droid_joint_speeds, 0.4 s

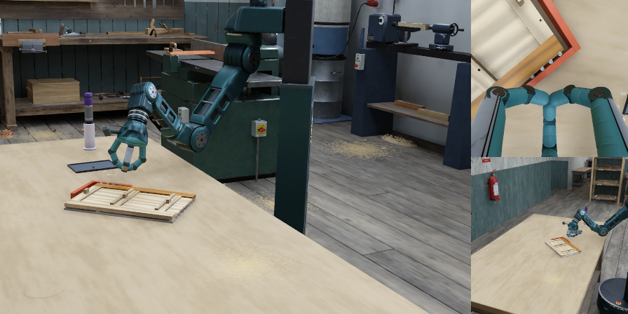R joints -56 37 99 20 -100 134, 365 443 54, 26 4 -96, 28 -96 4, 1, tips 0 -10 135, 8 4 134, -7 4 136. Torso joints 488. Base. Camera -239 2198 593, 14 -96 -26, -99 -16 3

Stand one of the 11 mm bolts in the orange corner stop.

[-0.12, 0.00, 0.01, 0.02, -0.02, -0.12, 1.00, 0.000, 0.000, 0.000, 0.000, 0.000, 0.000, 0.000, 0.000, 0.000, 0.000, 0.000, 0.000, 0.000]
